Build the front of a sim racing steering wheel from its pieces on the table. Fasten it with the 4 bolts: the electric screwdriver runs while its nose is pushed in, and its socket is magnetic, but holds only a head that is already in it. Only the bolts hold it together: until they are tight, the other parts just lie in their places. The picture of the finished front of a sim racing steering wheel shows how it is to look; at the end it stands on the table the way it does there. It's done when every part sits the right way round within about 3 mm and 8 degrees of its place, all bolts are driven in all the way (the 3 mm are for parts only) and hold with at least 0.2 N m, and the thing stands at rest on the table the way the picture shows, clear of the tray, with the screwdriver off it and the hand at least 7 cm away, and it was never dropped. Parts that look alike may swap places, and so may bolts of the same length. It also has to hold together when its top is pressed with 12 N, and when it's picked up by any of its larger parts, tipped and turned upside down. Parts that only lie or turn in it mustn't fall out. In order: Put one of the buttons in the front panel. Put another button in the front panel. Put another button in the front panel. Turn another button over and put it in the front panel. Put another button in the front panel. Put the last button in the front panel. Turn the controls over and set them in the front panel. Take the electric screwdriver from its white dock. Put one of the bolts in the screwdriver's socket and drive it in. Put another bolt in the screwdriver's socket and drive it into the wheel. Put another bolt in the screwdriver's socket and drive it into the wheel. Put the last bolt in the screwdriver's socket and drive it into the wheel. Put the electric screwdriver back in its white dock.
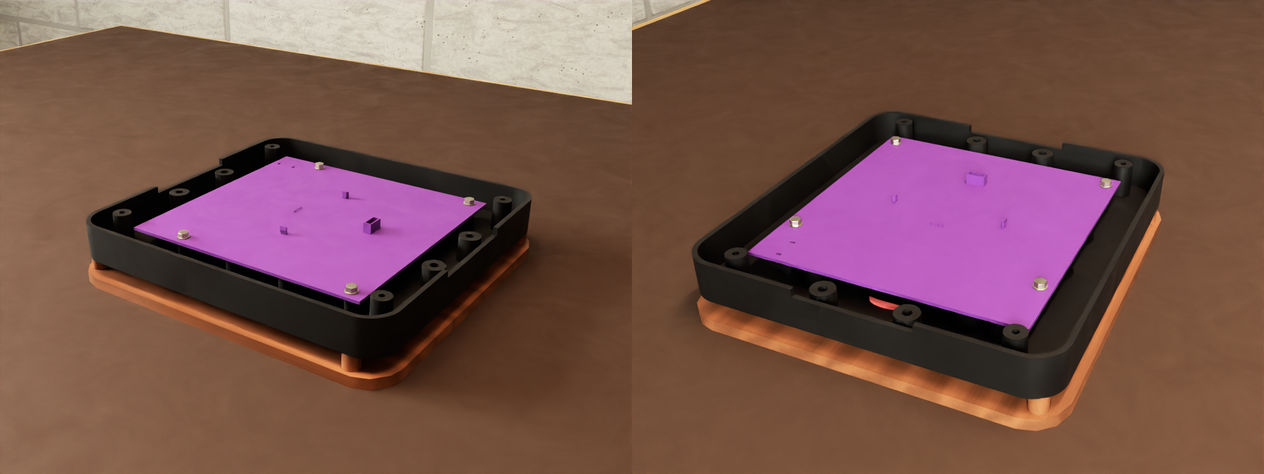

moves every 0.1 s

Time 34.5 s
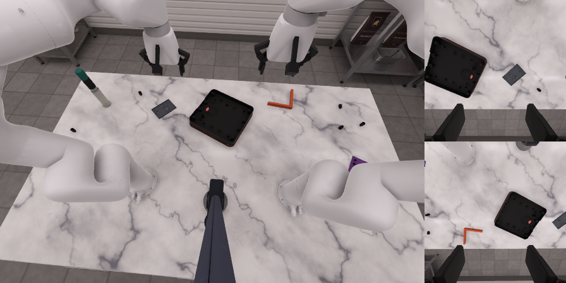C564 R548601361499600500400499508089e607561276 L457622382500600500400500508089e392562298

hold
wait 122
R503501500500502500500 L497501499500498500500
R506503501500504500460 L492503499500496500460
R513507501500507500460 L484506498500492500460
R519511500500511500460 L478508496500489500460
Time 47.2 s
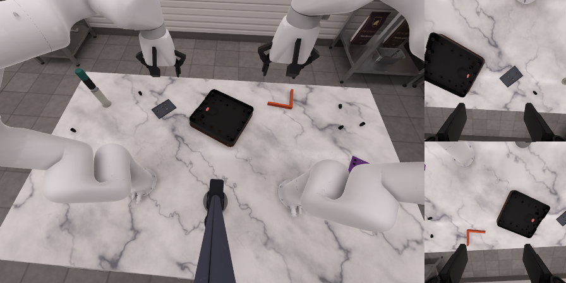C564 R552604361500600500401500516078e608561275 L452623381500600500400500499081e390563296

R526514501500515500460 L471510496500486500460
R529516501500517500460 L466511496500483500460
R532518501500519500468 L462513495500481500465
R532518502500519500500 L462512494500481500500
R532518502500518500500 L461513494500481500500
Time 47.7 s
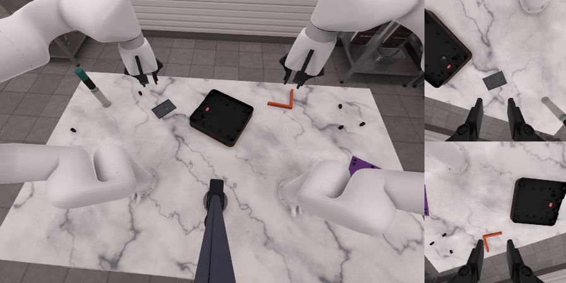C564 R568613362499600499412500547032e612564267 L434629379500600500405501468035e383567286

R532518501500518500500 L462512495500482500500
R531517501501519500500 L463512495500482501500
R532519501500519500500 L462513495500481500500e496508481
R532518502500519500500 L462513495500481500500
R533519502500519499500 L461513495500481500500
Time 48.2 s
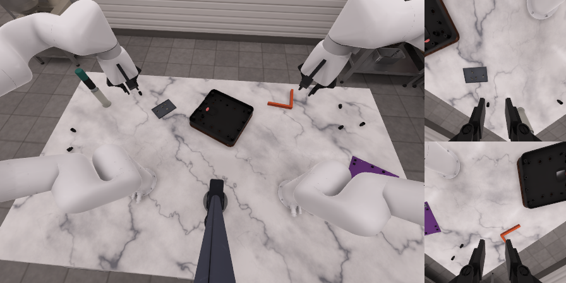C564 R584622363499600499432500574032e612566261 L414636376501600500422501438032e380572275

R533518502501519499500 L461512494500482501500
R532517502501518500500 L461513494500482500500
R531518502500518500500 L462513495500481500500
R531518502500519500500 L462513495500481500500
R531518501500519500500 L464513495500482501500e506501492
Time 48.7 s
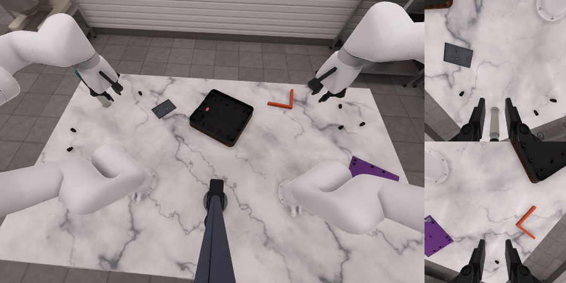C564 R601632364499600500461500592032e609566258 L394643373501600500447501415032e383573267

R533517501500518500500 L463513494500482501500
R532517501500518499500 L462513494500481500500
R532517501501519499500 L462512495500481500500
R531517502501518500500e496497505 L462512495500482500500
R532518503500518500500 L463512494500482501500
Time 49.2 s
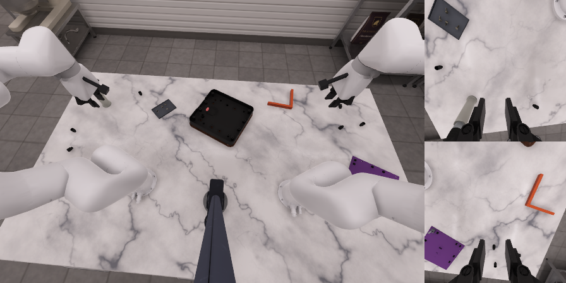C564 R619639364499600500494500600032e606562259 L375648370501600500479500402032e388570265

R532518503500518500500 L462513493500481501500
R533518503500519499500 L462512494500481501500
R533518503501519499500 L462513495501481500500e503495508
R531518503501518499500 L463513495501482500500
R532518501501519500500 L462513494500482500500
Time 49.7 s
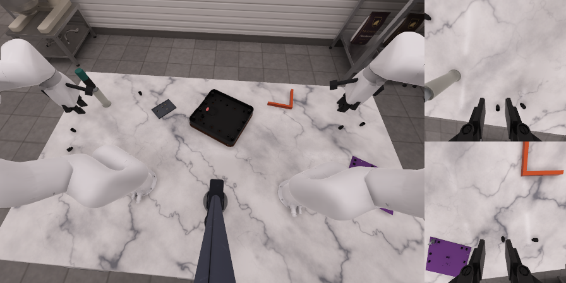C564 R635650366499600500529500596032e601560268 L353657367501600500513500401032e390568270

R529517501500518500500 L464512495500482501500
R530518501500518500500 L463513494500481501500
R531518502501518499500 L463513494500482501500
R532518501501518500500 L464512494501482500500e493498516
R531518502500518500500 L463512495501482500500
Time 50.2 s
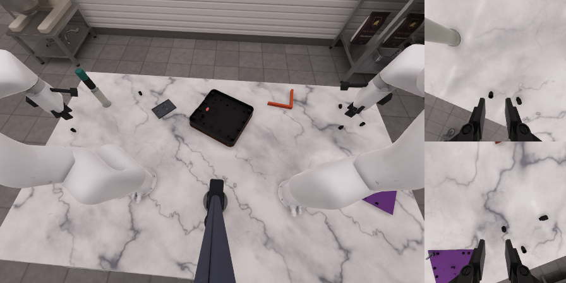C564 R653658366499600500559501581032e598556284 L335662364501600500546500411032e390564279

R531520502500518499500 L464514495500482501500
R527522502501515499500 L470516497500485501500
R522526502501512499500 L475521497500488501500
R515529503501509500500 L481527497501492500500
R507532501500505500500 L491530501501496500500
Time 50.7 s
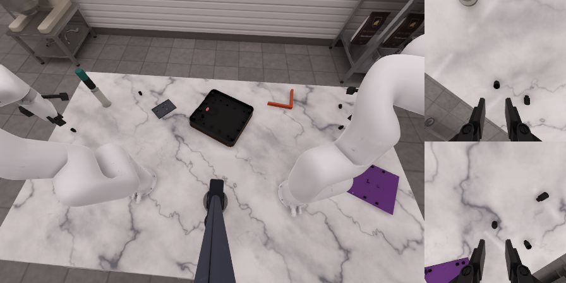C564 R665671367499600500576500565032e590560310 L321673362501600500565500424032e381568285

R503531500 L497531499
R499526500 L502526502500500501500
R498520500 L501520501
R499512500 L501512501
R498508500 L500507500
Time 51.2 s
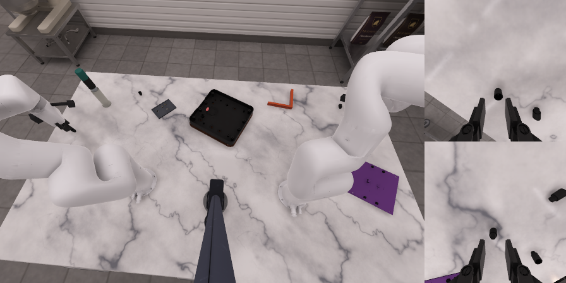C564 R664684367500600500576500564032e589566319 L320685362500600500565500424032e373574286

R500503500 L501503501
hold
hold
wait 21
L500501500
L501503499
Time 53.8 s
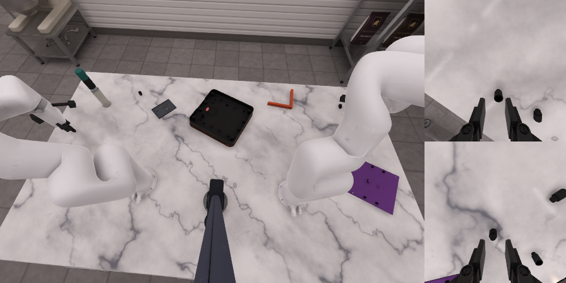C564 R664684367500600500576500565032e589566319 L320686362500600500565500424032e373574286

L503505499
L503507499
L503508499
L503510498
L502509499
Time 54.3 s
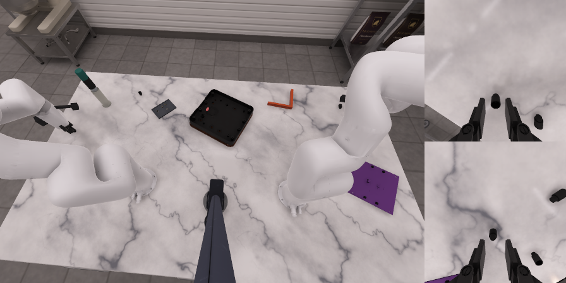C564 R664684367500600500576500565032e589566319 L321689361500600500565500424032e372575286

L500507499
L499504499
L500502500
L500501500
hold
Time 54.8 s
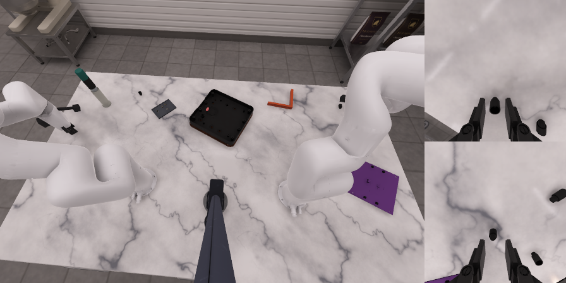C564 R664684367500600500576500565032e589566319 L321692361500600500565500424032e371576286

hold
L500500500500500500468
hold
hold
hold
hold
